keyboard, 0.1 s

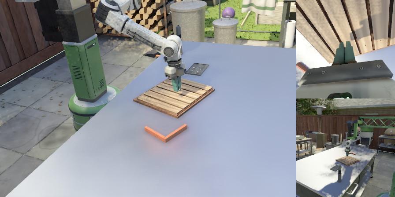R 67 728 1341, 3 100 -6, 82 1 58, 6. Base. Camera 1559, -5 50 87, 99 10 0

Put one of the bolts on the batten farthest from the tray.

> a7 f1 s19 k2 e2 l2 x3
